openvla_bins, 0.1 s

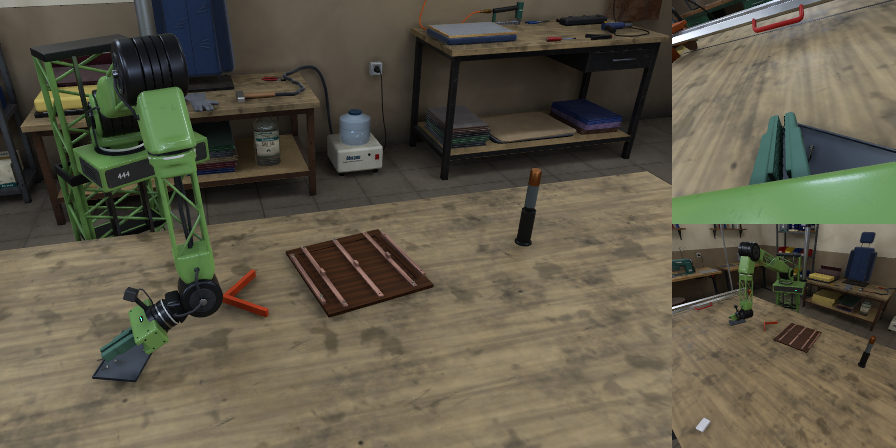R -490 278 1172, -82 55 -13, -43 -45 79, 6. Base. Camera 874, -1 -87 -50

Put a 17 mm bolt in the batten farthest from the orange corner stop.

128 124 125 128 128 128 1 128 128 128
